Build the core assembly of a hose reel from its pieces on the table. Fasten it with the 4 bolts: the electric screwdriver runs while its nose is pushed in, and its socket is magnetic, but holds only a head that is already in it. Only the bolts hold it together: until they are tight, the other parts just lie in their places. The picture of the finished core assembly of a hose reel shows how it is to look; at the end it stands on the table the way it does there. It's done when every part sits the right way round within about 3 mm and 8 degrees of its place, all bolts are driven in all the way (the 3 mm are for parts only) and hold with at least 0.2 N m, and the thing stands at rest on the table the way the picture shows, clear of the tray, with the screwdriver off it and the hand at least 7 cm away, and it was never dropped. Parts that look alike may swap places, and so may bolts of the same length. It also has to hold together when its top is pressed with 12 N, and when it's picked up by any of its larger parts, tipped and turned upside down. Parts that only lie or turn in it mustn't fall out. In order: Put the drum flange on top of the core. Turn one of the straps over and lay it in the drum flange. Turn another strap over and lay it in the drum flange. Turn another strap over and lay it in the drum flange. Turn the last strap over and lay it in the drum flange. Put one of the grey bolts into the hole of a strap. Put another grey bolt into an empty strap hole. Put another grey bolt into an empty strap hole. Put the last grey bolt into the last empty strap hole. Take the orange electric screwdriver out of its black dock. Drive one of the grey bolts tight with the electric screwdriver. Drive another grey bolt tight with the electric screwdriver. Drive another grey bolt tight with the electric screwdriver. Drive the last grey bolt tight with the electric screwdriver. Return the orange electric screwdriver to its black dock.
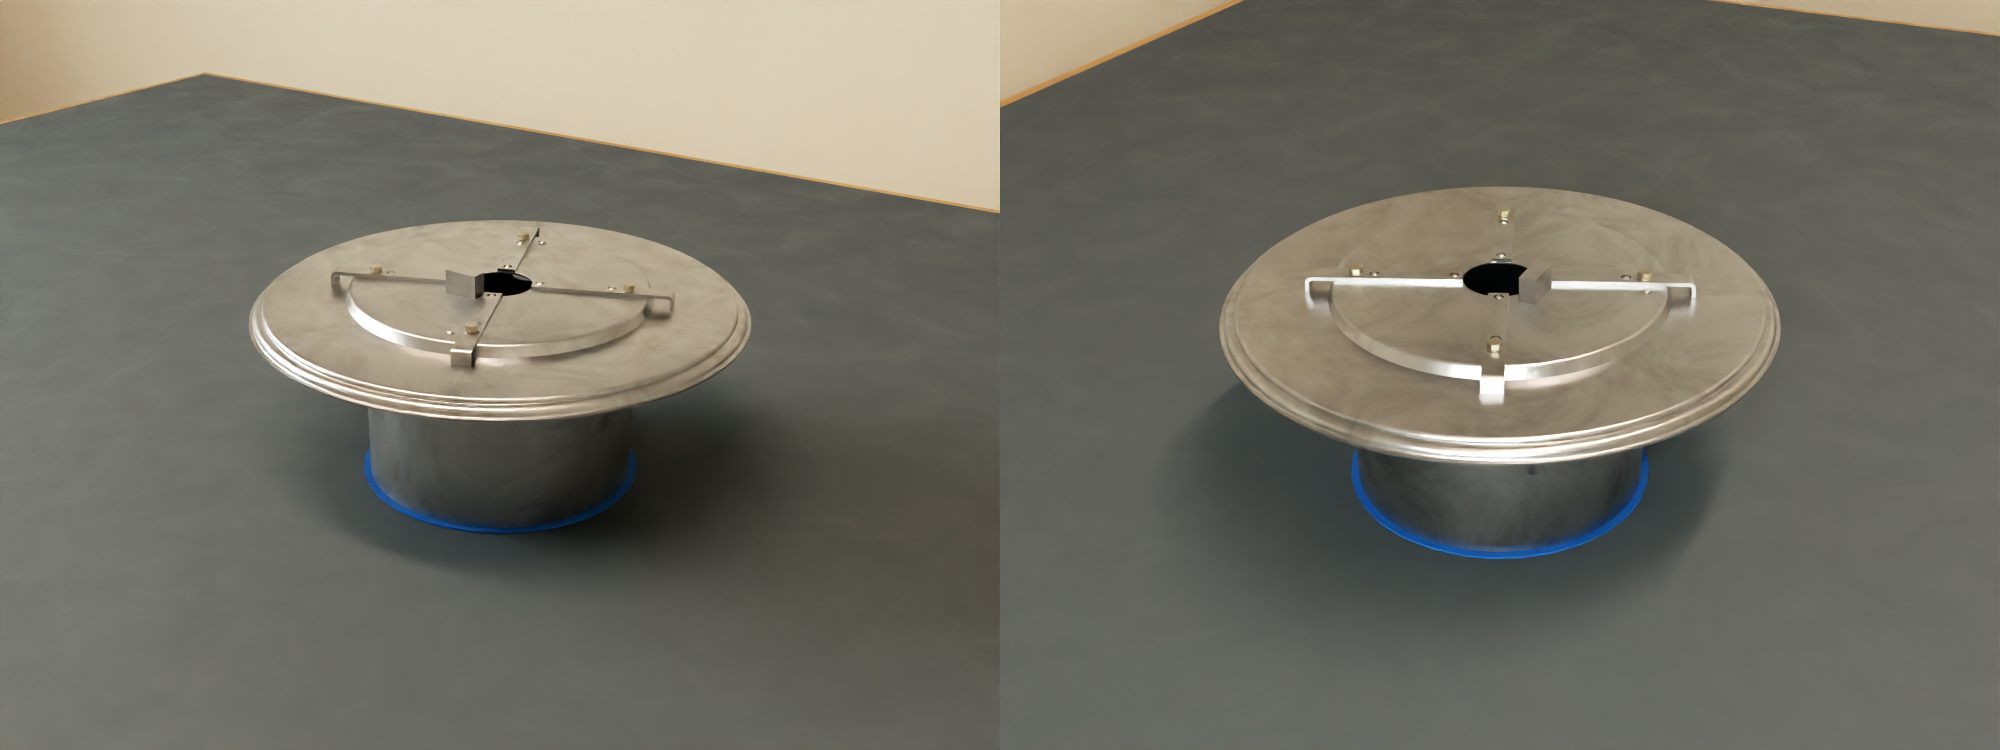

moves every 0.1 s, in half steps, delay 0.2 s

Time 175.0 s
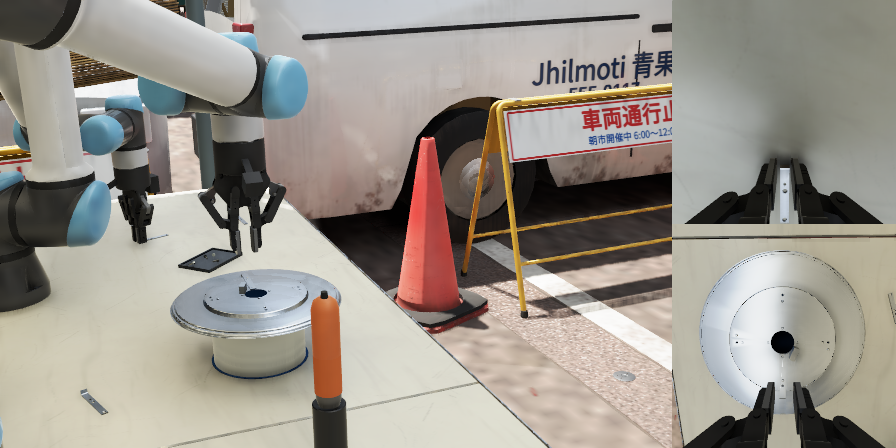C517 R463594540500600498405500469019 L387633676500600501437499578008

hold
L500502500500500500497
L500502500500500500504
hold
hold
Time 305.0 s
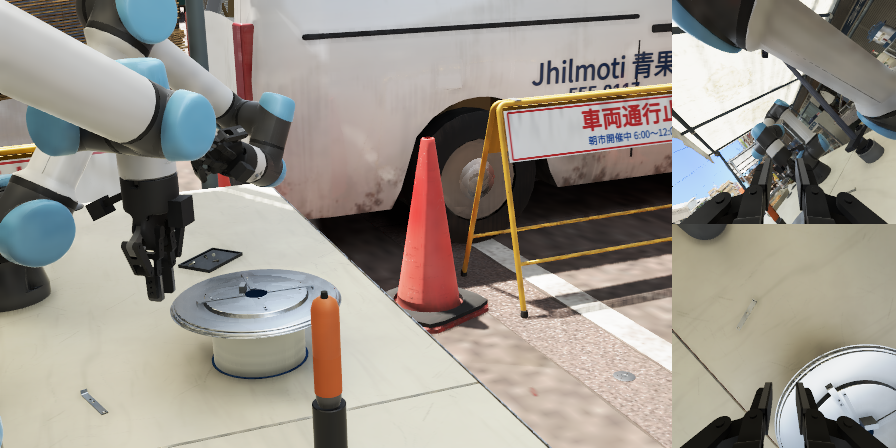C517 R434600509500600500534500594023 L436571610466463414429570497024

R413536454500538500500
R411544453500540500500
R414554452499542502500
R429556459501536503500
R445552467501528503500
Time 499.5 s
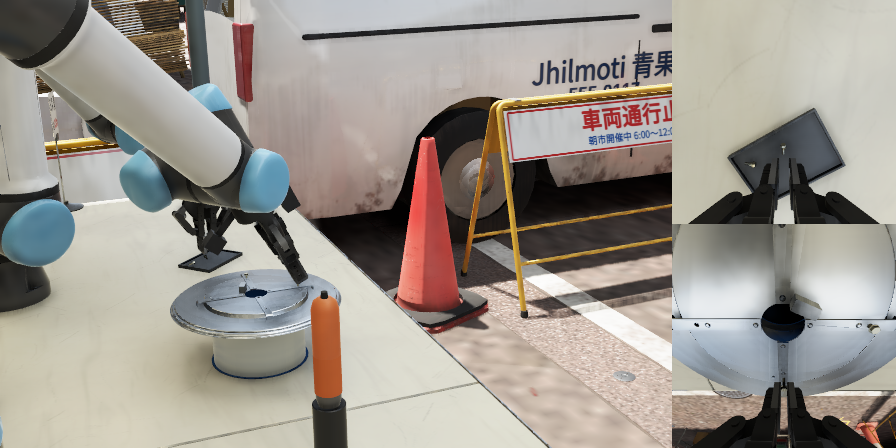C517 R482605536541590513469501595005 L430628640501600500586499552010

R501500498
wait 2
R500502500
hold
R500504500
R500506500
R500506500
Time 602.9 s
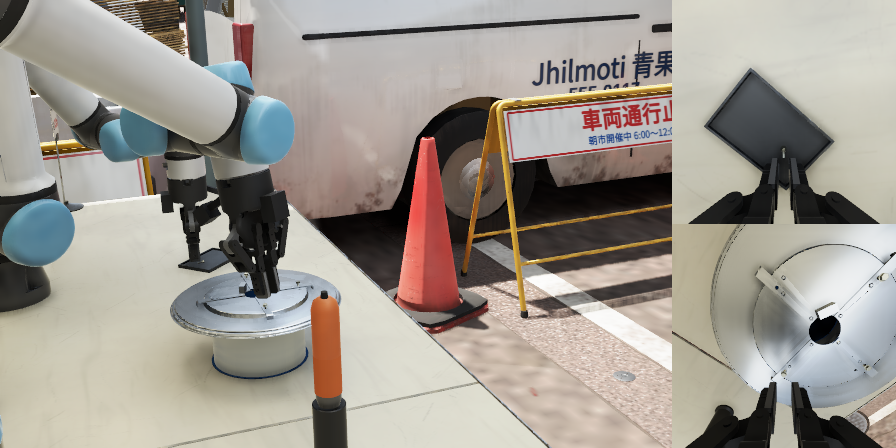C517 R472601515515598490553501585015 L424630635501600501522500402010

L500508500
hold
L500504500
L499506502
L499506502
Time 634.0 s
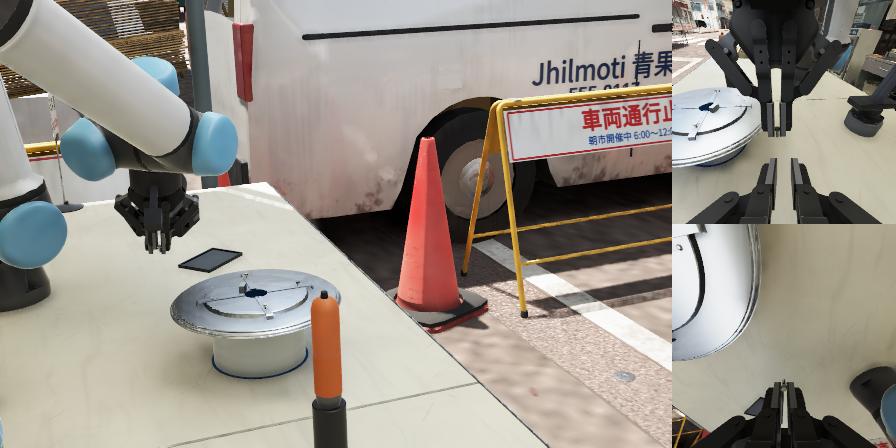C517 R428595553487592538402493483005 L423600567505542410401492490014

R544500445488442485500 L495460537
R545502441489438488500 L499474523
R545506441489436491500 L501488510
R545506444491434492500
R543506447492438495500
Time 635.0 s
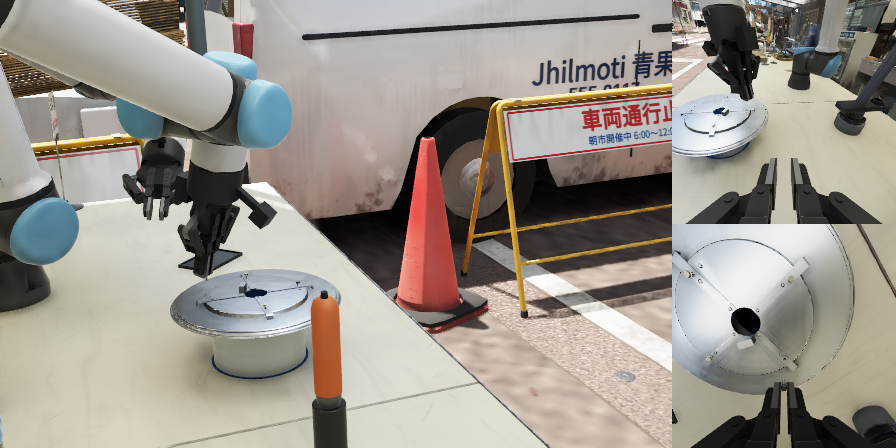C517 R449599526478597509461500408006 L421591577505542410401491490014

hold
hold
R500500500
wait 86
R502504501
R503508499
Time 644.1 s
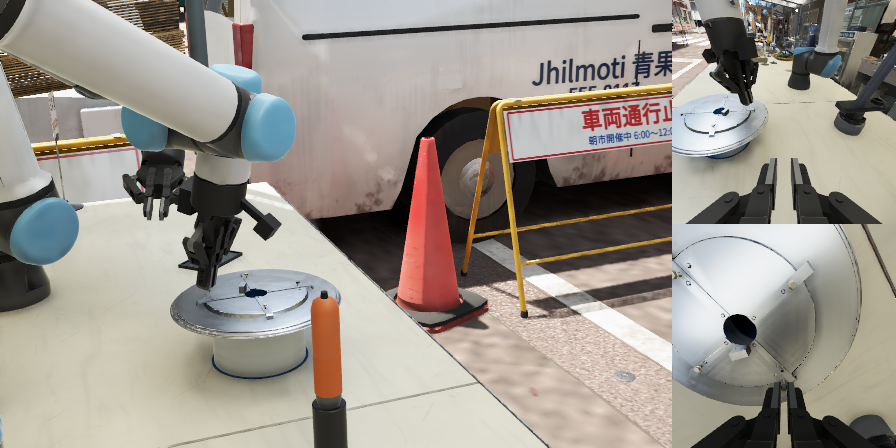C517 R450602526478597509463500407006 L421591577505542409401491491014

R503510499
R502508501
R500508500
R500508500
R500506500
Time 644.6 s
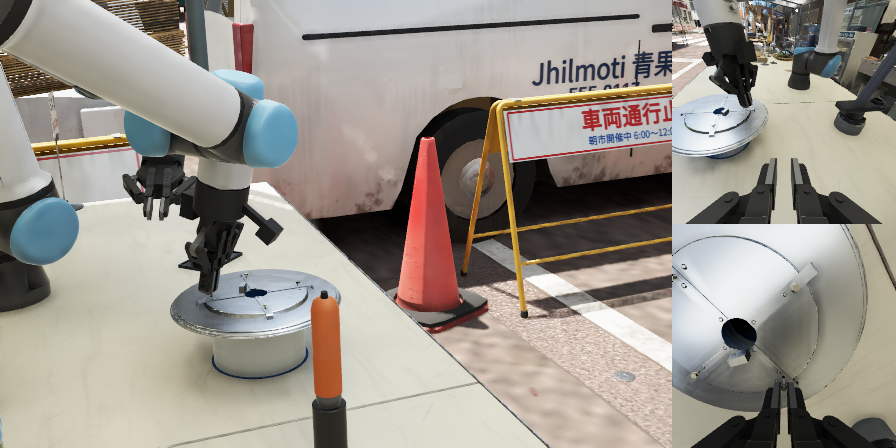C517 R450604526478597509463500407006 L421591577505542409401491491014

R500504500
hold
R502502501
hold
hold
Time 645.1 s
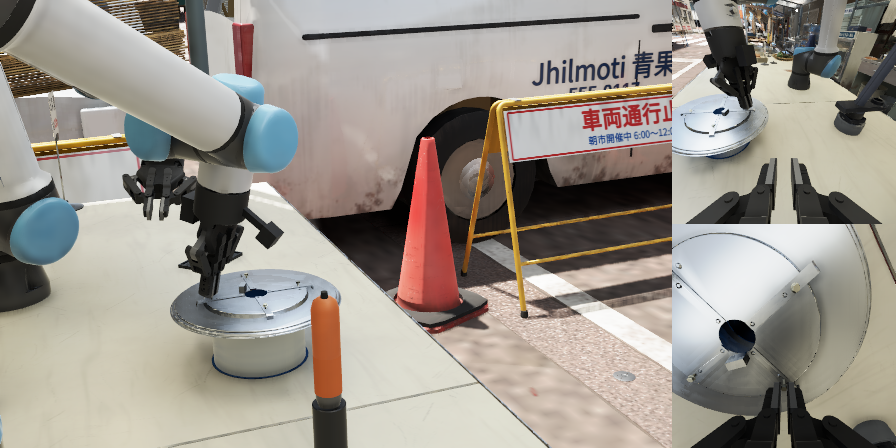C517 R450605526478597509463500407006 L421591577505542409401491491014

R501500503
R499500502
R499502502
R500502500
hold
hold
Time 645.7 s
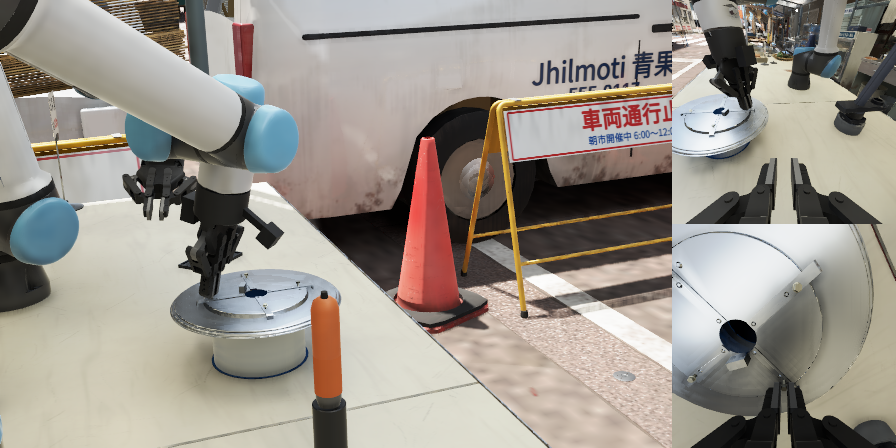C517 R450605526478597508463500407006 L421591577505542409401491491014

R501500498
hold
R500500500
hold
R500502500
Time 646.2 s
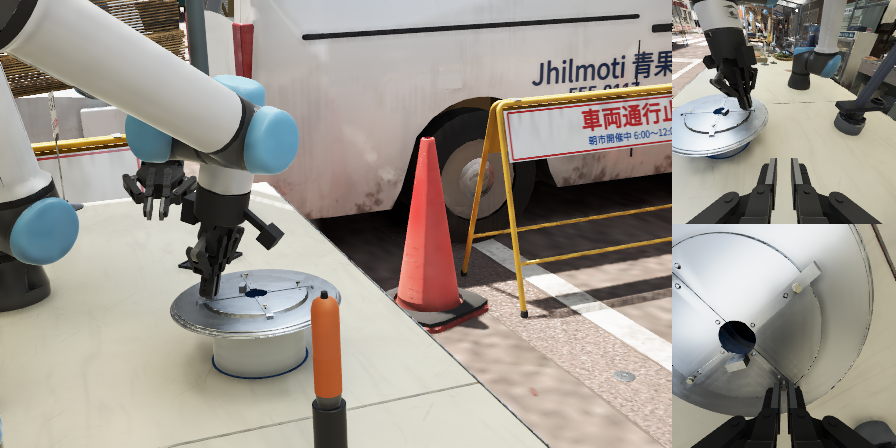C517 R450605526478597509463500407006 L421591577505542409401491490014

R500504500
R500504500
hold
hold
hold
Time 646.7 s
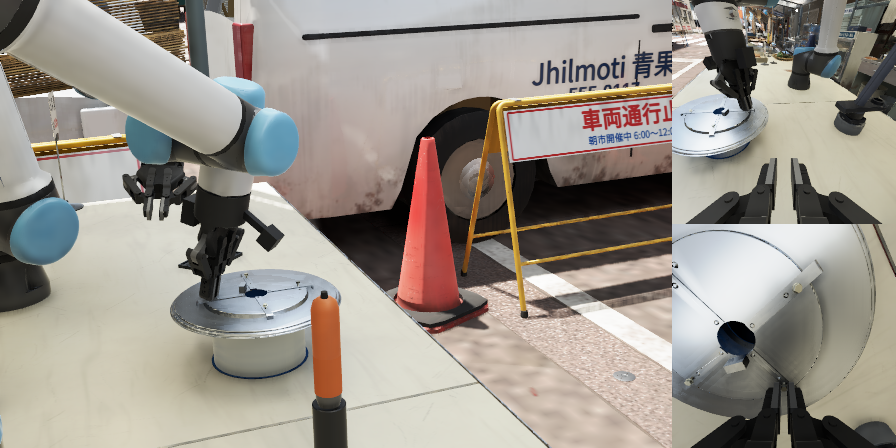C517 R450606526478597509463500407006 L421591577505542409401491491014

hold
hold
hold
hold
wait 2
R500500500500498500514
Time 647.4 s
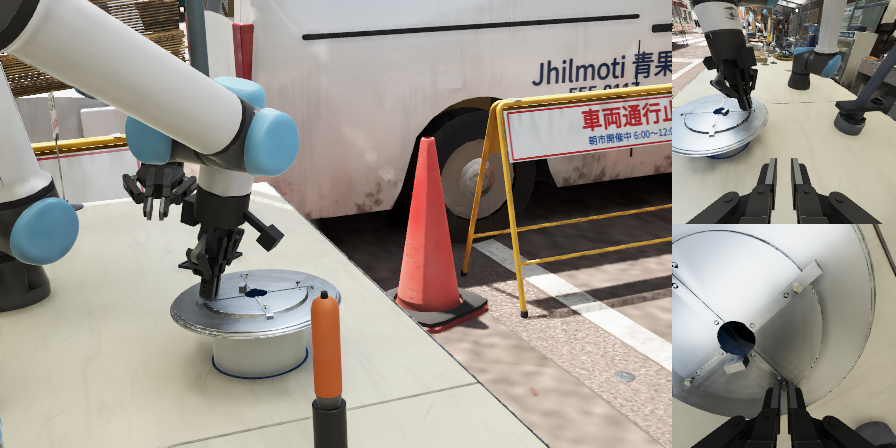C517 R450606526478597509463500407006 L421591577505542409401491491014

R500500500500498500509
hold
hold
hold
R500494500
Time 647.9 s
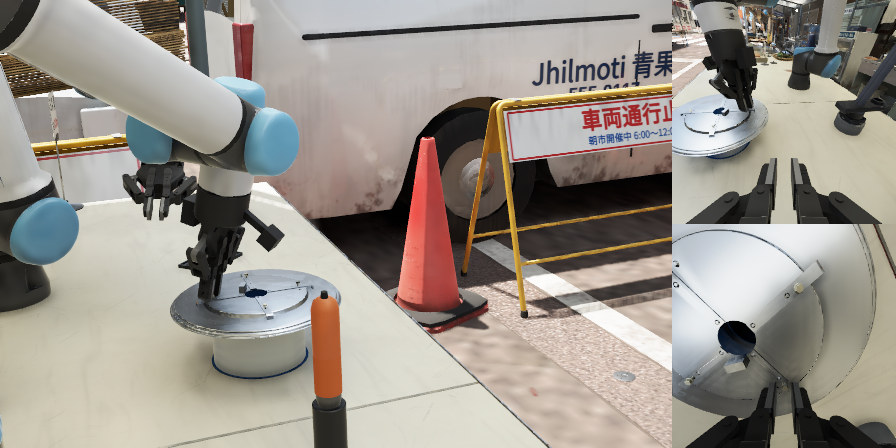C517 R450606526478597508463500407015 L421591577505542409401491491014

R500488500
R502482501
R501480503
R499482502
R500488500
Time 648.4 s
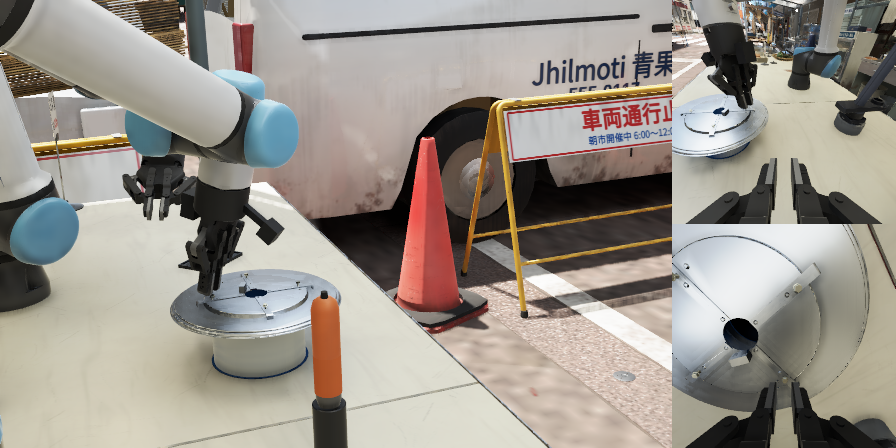C517 R450603526478597509463500407015 L421591577505542409401491491014

hold
R500498500
hold
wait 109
R501500498500500500537
R502494497
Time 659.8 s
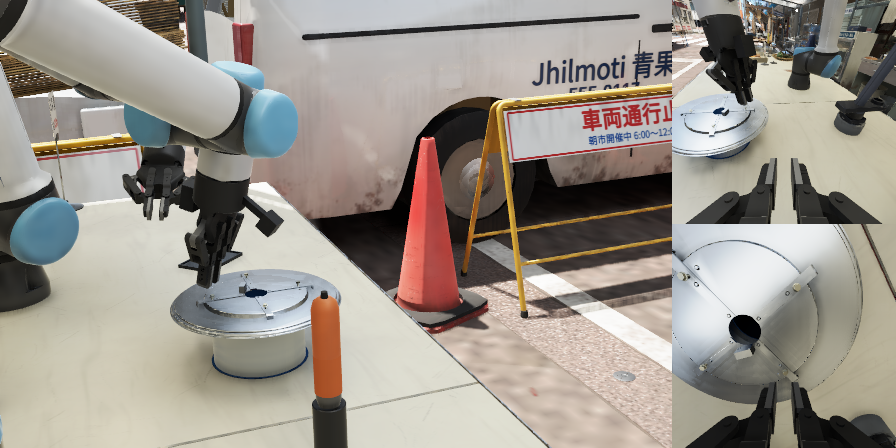C517 R450601526478597508463500407015 L421591577505542409401491491014

R505484492501500498500
R515474476500500496500
R525468457500500496500
R536466435499500494500
R545468417498500492500
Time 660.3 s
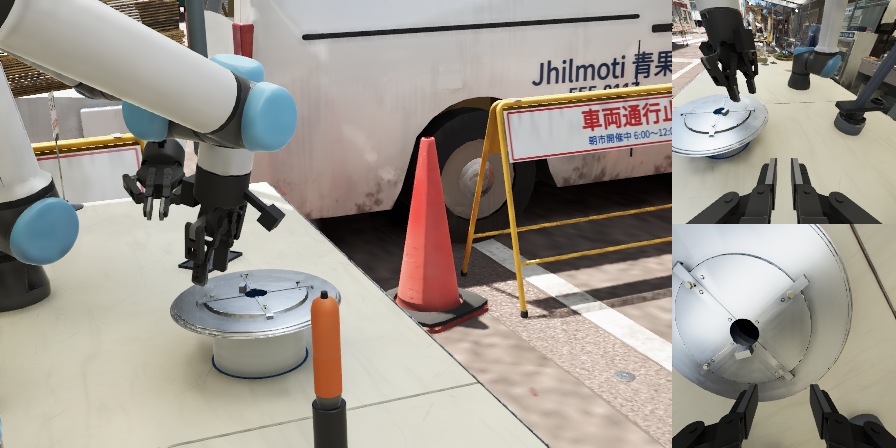C517 R452598524479597509463501407052 L421591577505542409401491491014

R549468408499500490500
R553466406498500492500
R554464408496500491500
R554466411495500490500
R557466411494500491500
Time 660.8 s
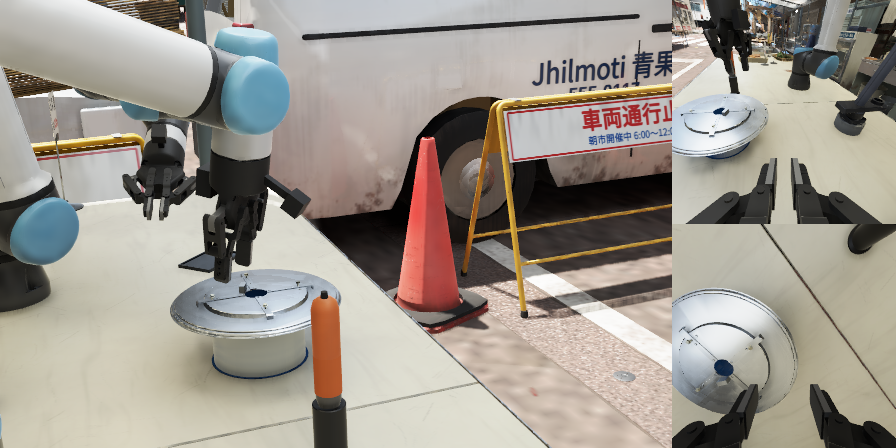C517 R465588502486599510463504407052 L421591577505542409401491490014

R555468410493500493500
R554470411494500491500
R555470414494500491500
R554470416493500493500
R552468415490500494500
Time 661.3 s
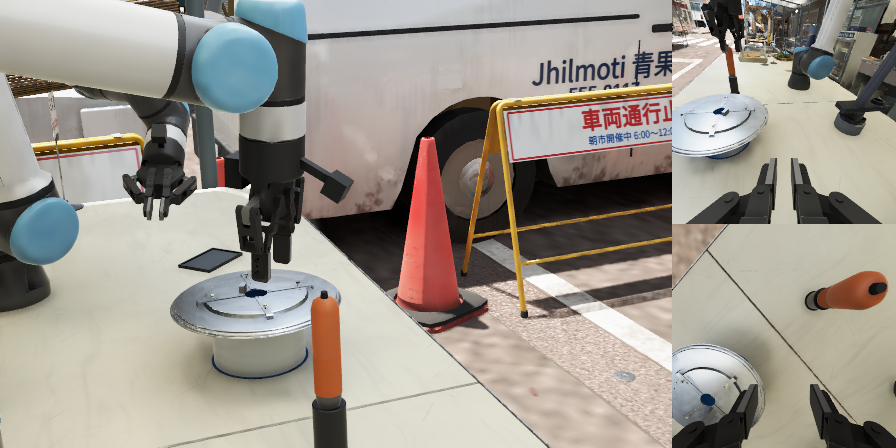C517 R480579477495600507463504407052 L421591577505542409401491490014

R543478428492500495500
R531492448493500496500
R517504470494500498500
R509508487
R503508495
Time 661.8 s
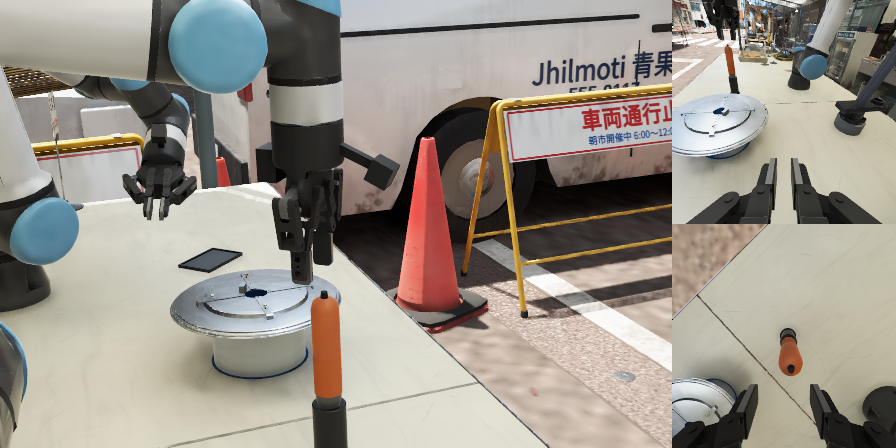C517 R492573457500600501464501407052 L421591577505542409401491490014

hold
hold
hold
hold
hold
hold
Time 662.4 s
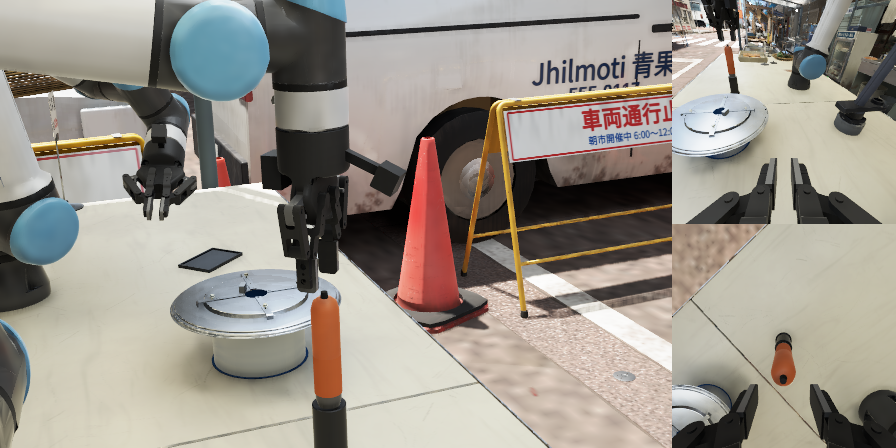C517 R493575455500600500464500407052 L421591577505542409401491491014

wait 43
R501502498
R504510500
R507522500
R508536498
R507548497
R501554498
R499550502
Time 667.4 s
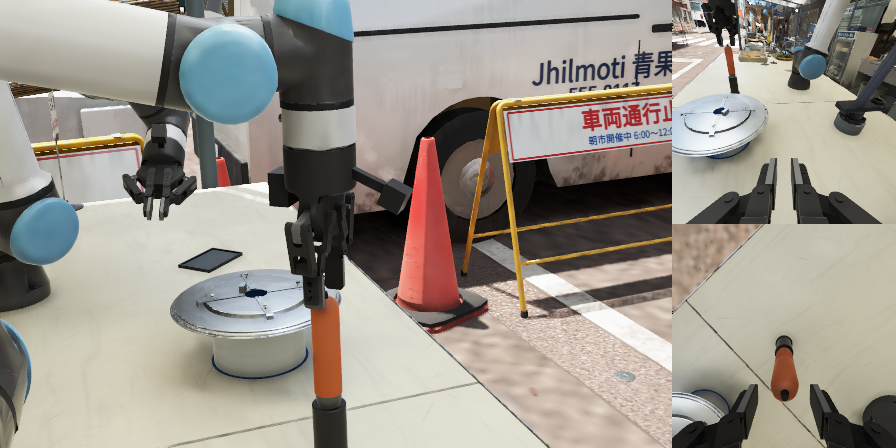C517 R495581455500600500464500407052 L421591577505542410401491490014

R499536502
R500522500
hold
hold
R500498500500500500460
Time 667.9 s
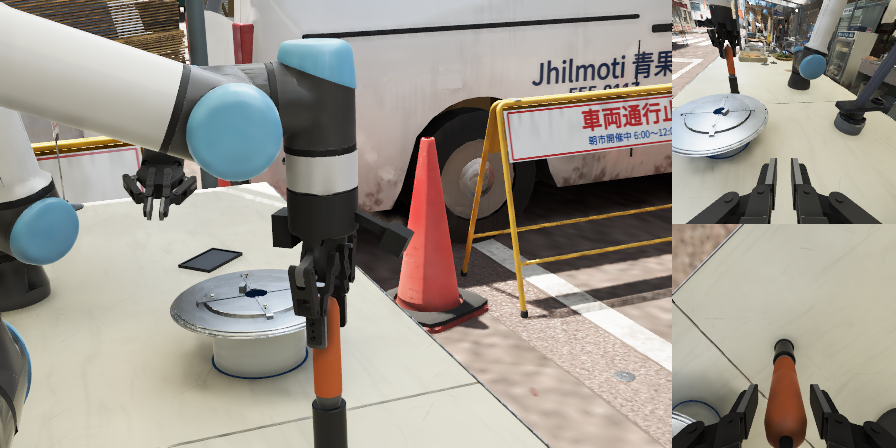C517 R495591455500600500464500407052 L421591577505542410401491490014

R500500500500500500460
R500500500500500500460
R500502500500500500490
R500502500500500500490
R500502500500500500490
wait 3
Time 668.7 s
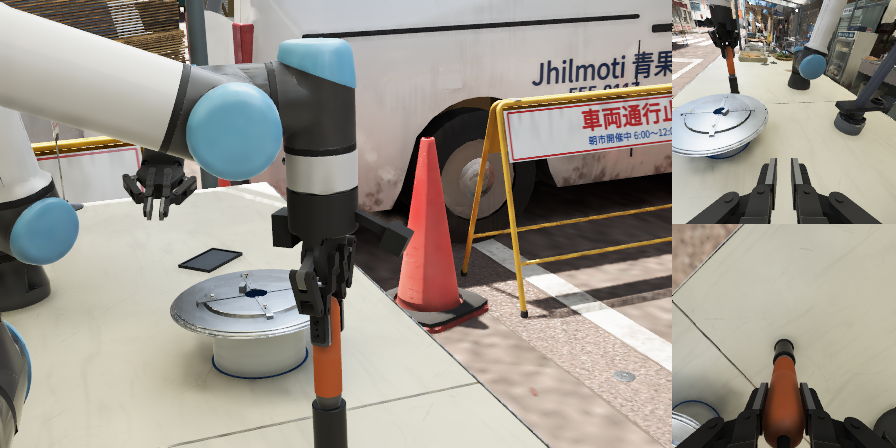C517 R495591455500600500463499407031 L421591577505542409401491491014

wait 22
R500496500
R501488498
R502472497
R502454497
R504440498
R504430498
R504428500
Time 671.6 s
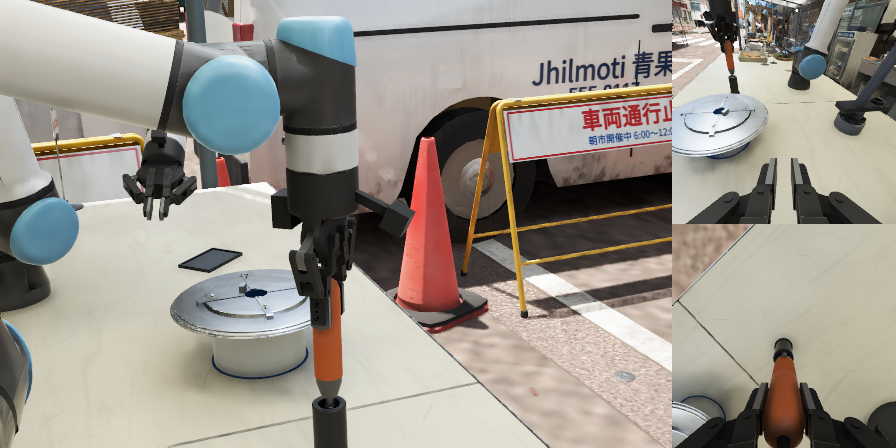C517 R495583454500600500464500407031 L421591577505542409401491491014

R502430504500500500500
R496438514
R488448530
R478462553
R469474578
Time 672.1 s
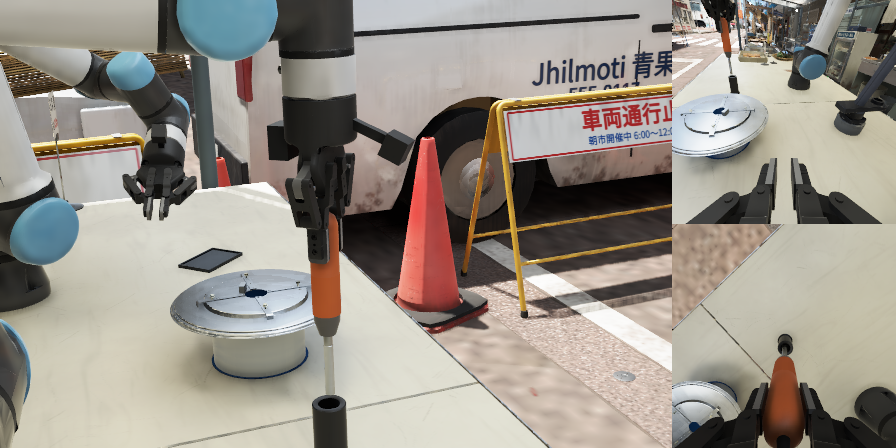C517 R495565456500600500463500407031 L421591577505542409401491491014

R463482592
R462484597
R461484594
R465484589
R466484590
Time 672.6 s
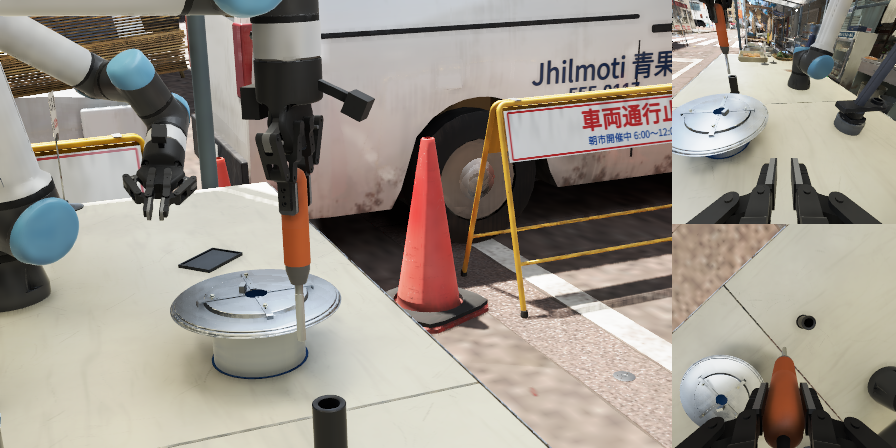C517 R485559479500600499464499407031 L421591577505542410401491491014

R468486596
R469488597
R473492592
R476502579
R480512558
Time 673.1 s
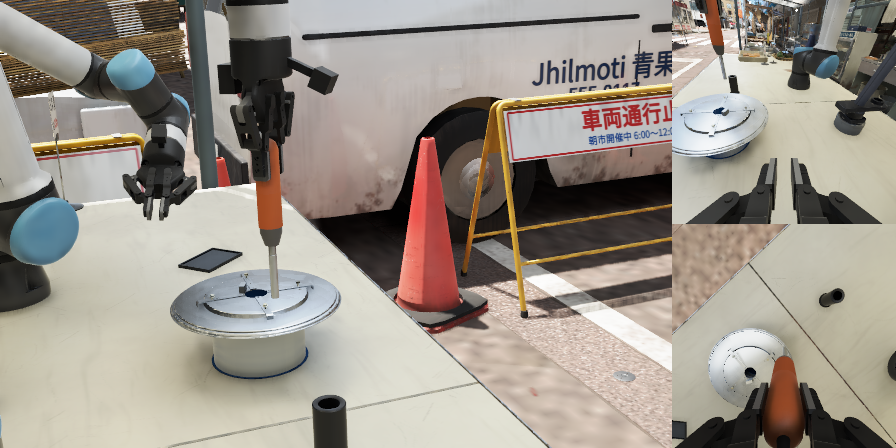C517 R476556504500600499464499407031 L421591577505542410401491491014

R488518533
R495516516
R498512503
hold
hold
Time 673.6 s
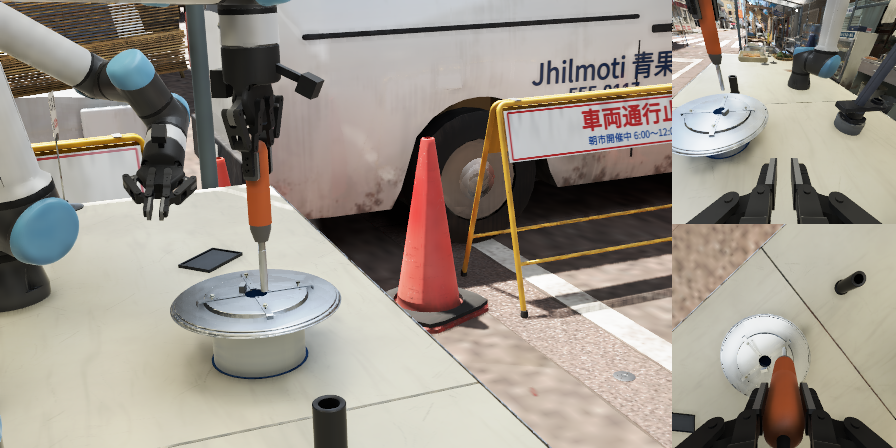C517 R472559515500600499464499407031 L421591577505542410401491491014

hold
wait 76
R502500501
hold
R503502499
R500504500
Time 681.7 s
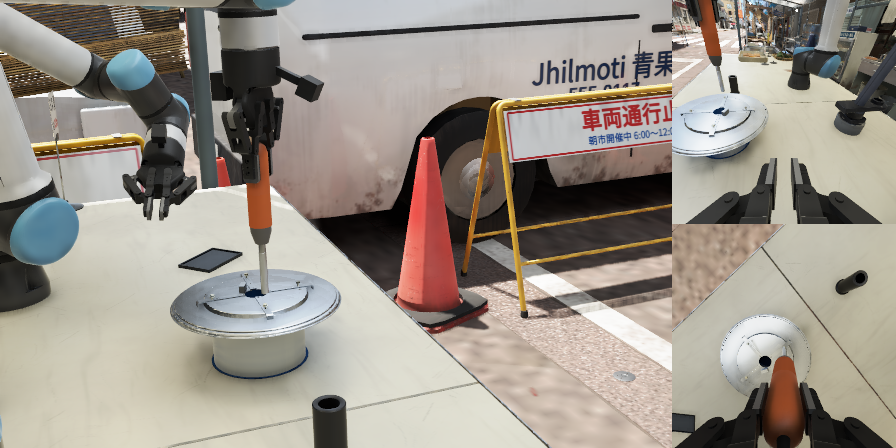C517 R472560515500600500464500407031 L421591577505542409401491491014

R499506502
R499504502
R500504500
hold
R503500499
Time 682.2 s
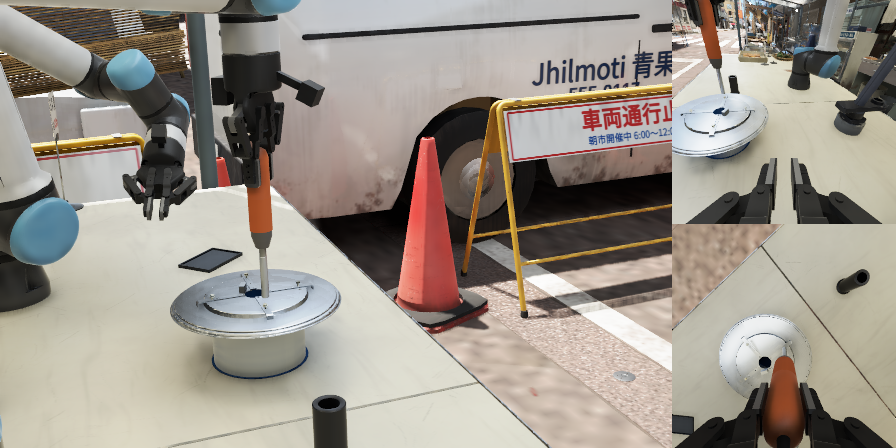C517 R472561515500600500464500407031 L421591577505542409401491491014

hold
hold
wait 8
R497502501
R497506501
R497508501
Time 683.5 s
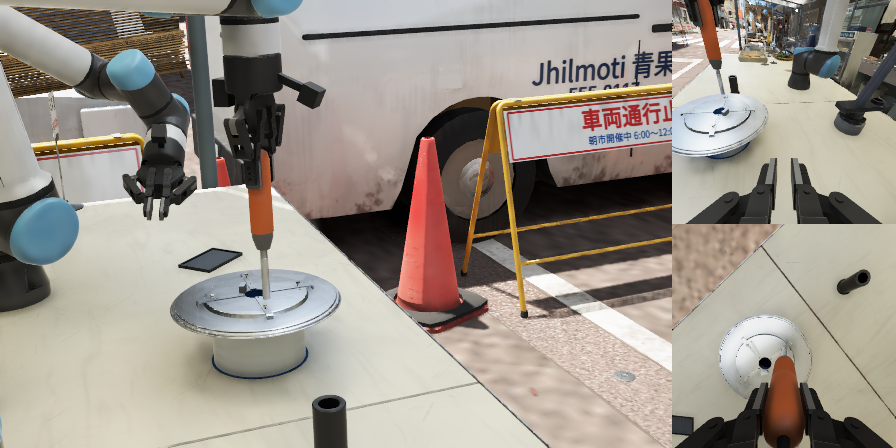C517 R472562515500600500464500407031 L421591577505542409401491491014

R498508499500502500500
R500508500
R500506500
R500506500
R500506500
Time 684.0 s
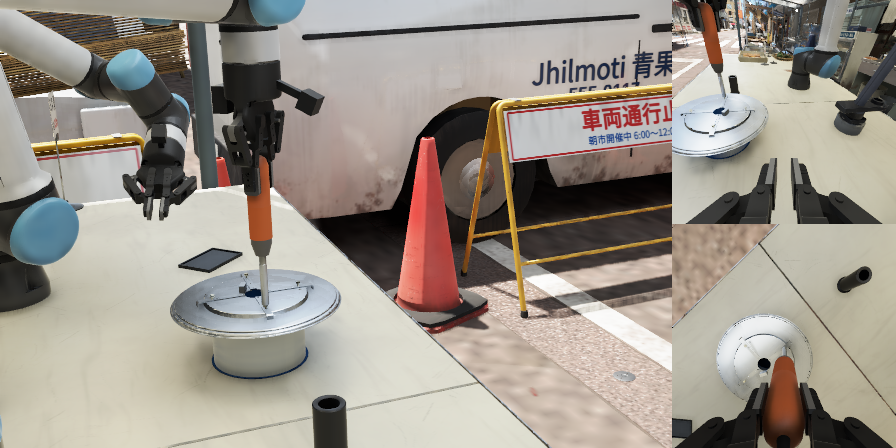C517 R472564515500600499463499407031 L421591577505542409401491491014

hold
R500508500
R500506500500502500500
R500506500
R500506500
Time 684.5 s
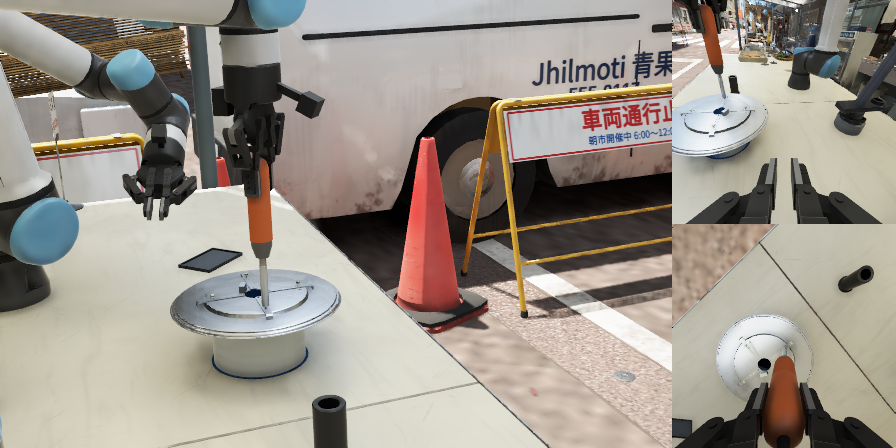C517 R472565515500600500463500407031 L421591577505542409401491491014

hold
R500508500
hold
hold
hold
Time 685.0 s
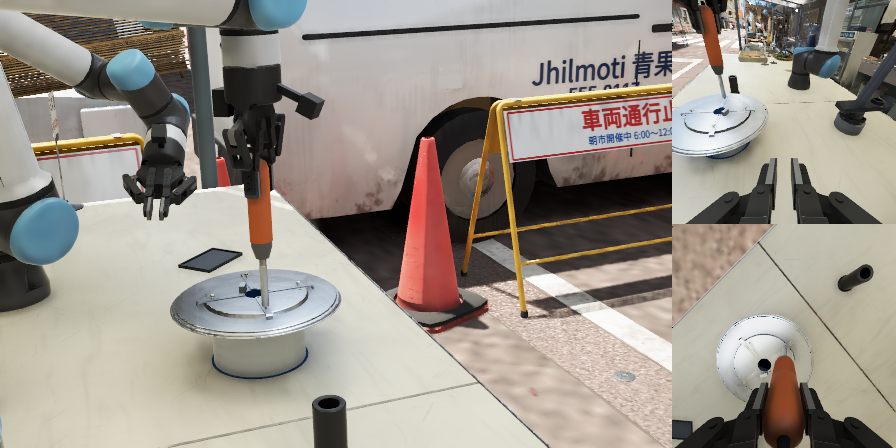C517 R472565516500600500462499408031 L421591577505542409401491491014

R500508500500502500500
hold
hold
hold
R500508500
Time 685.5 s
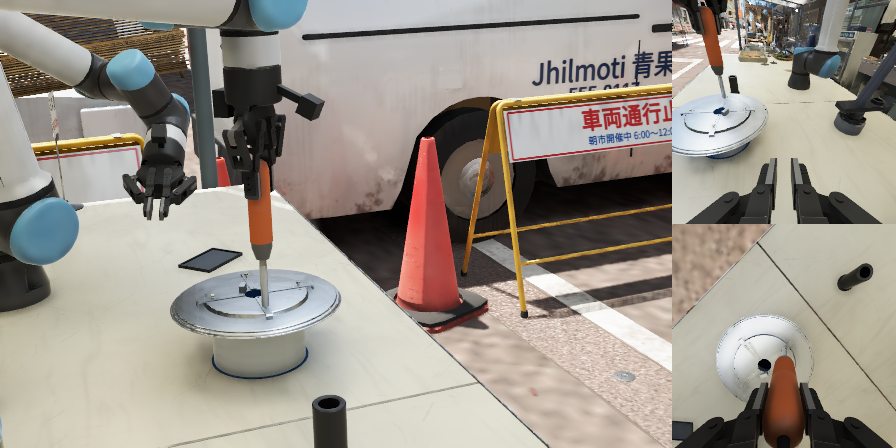C517 R472565516500600499461499408031 L421591577505542409401491491014

hold
R500508500
R500508500501502498500
hold
R500508500
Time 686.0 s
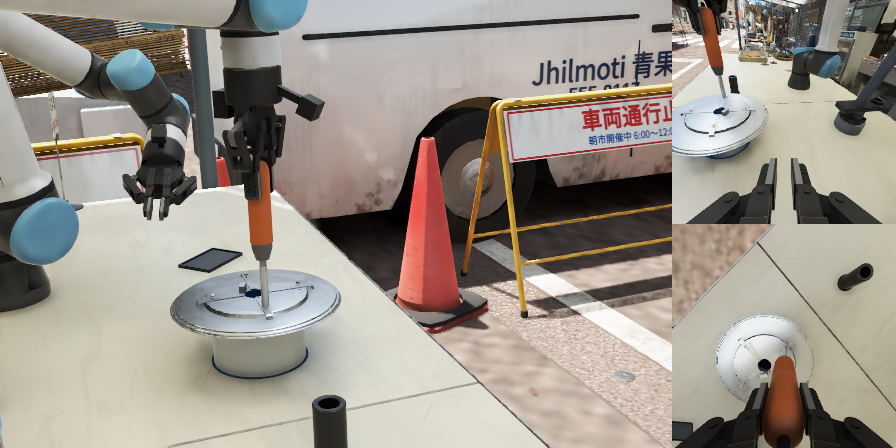C517 R472566516500600499461499408031 L421591577505542409401491491014

hold
hold
hold
R501508498500502500500
hold
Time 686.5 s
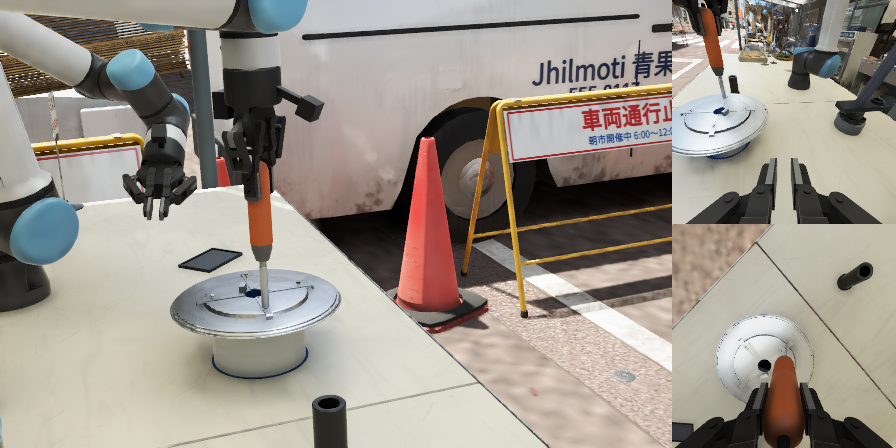C517 R472566516500600499460499408031 L421591577505542409401491491014

hold
R500508500
hold
hold
hold
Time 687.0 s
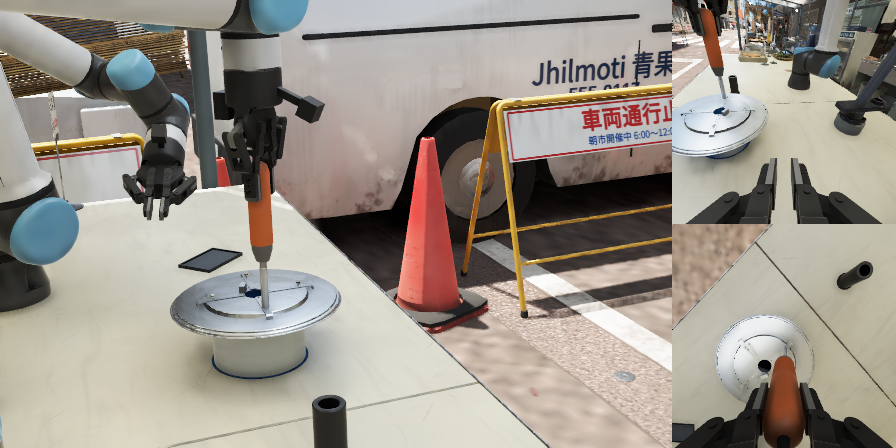C517 R472566516500600499459499409031 L421591577505542409401491491014

R498508499501502498500
hold
R500508500
hold
hold
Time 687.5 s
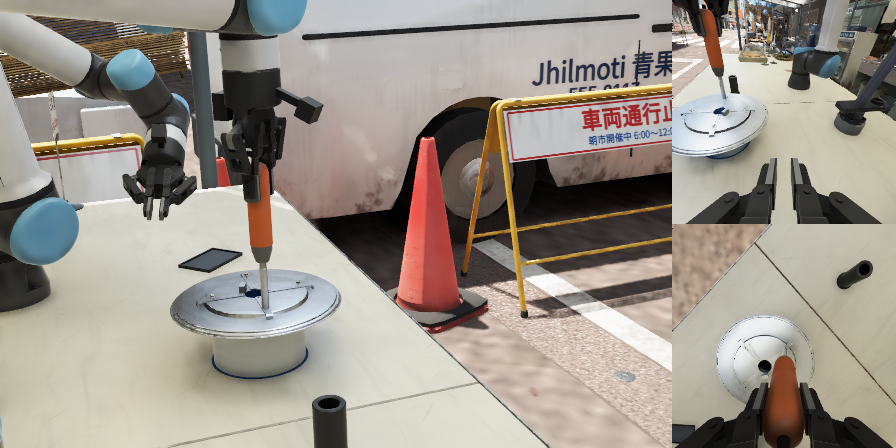C517 R472566515500600500459500409031 L421591577505542409401491491014

R500508500500502500500
R500498500500502500500
hold
hold
hold
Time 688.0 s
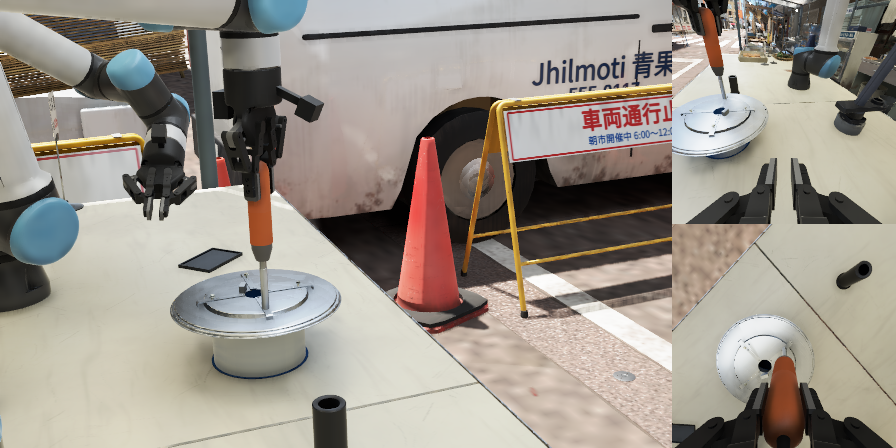C517 R472566515500600500459500409031 L421591577505542409401491491014

hold
hold
hold
hold
hold
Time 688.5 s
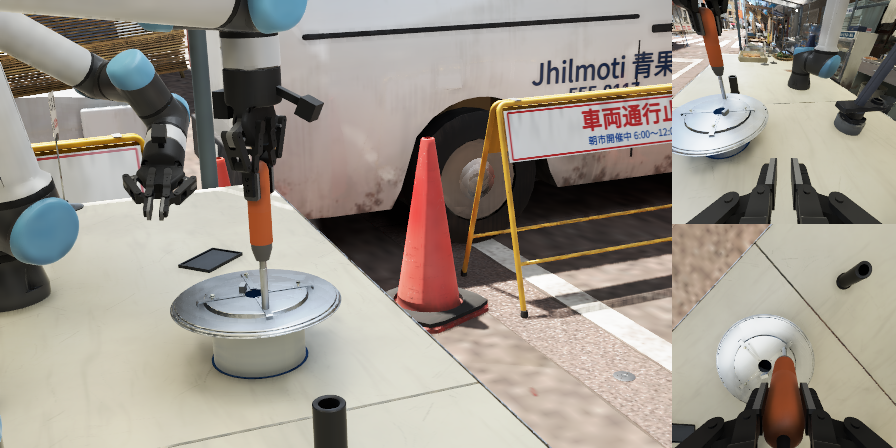C517 R472566515500600500459500409031 L421591577505542409401491491014

hold
hold
hold
hold
hold
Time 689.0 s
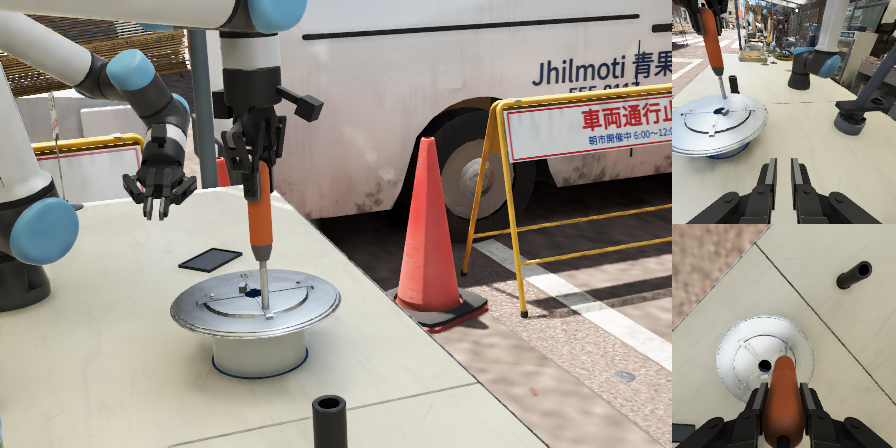C517 R472566515500600500459500409031 L421591577505542409401491491014

hold
hold
hold
R500502500
R500496500
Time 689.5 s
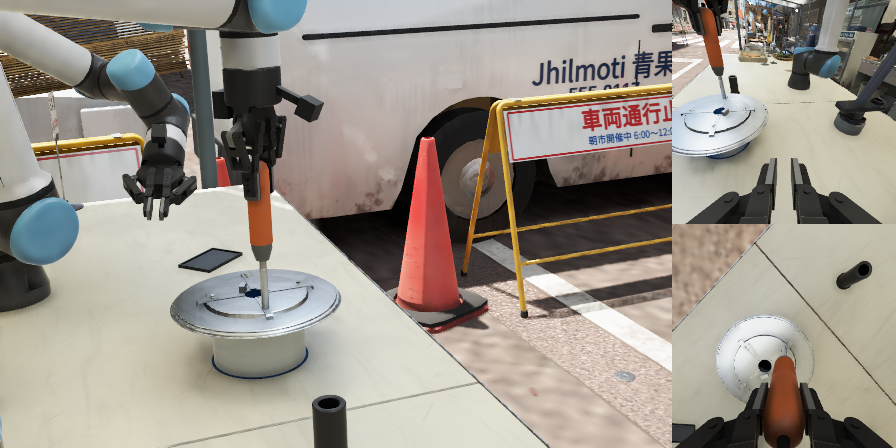C517 R472566515500600500459500409031 L421591577505542409401491491014

R500488500
R498478499
R491470504
R475474513
R454484523
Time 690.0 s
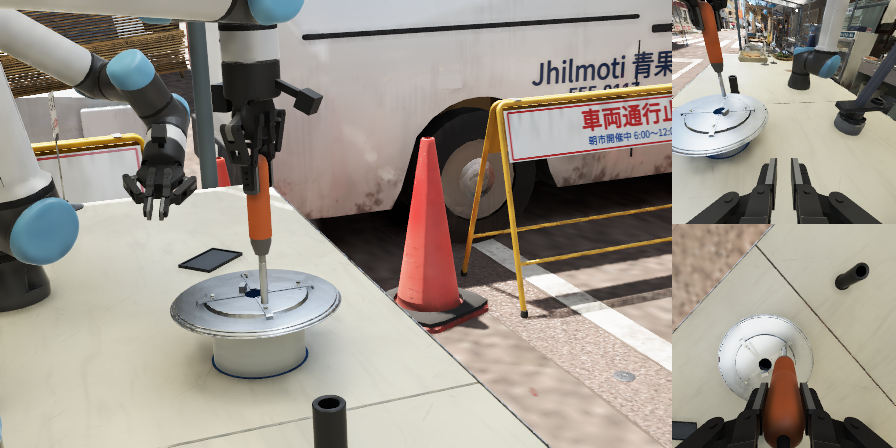C517 R472563515500600500459500409031 L421591577505542409401491491014

R436494533
R429500538
R431502537
R451502528
R477504514
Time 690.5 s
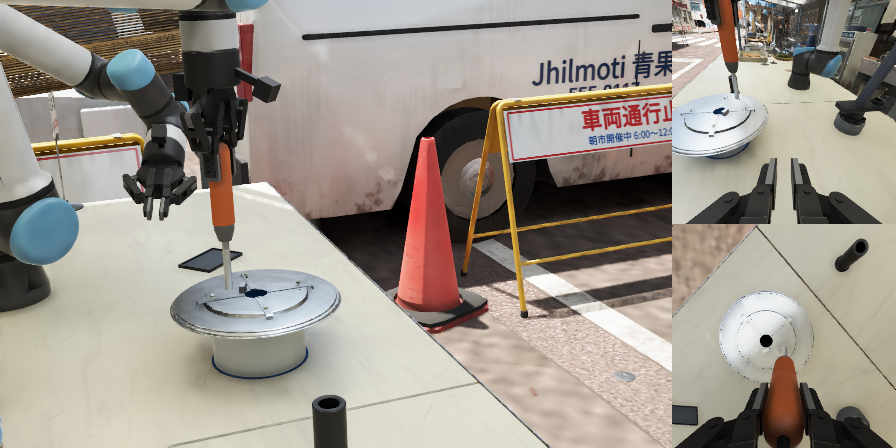C517 R456561523500600499459499409031 L421591577505542409401491491014

R493506503
R500506500
R502502501
hold
R500500500
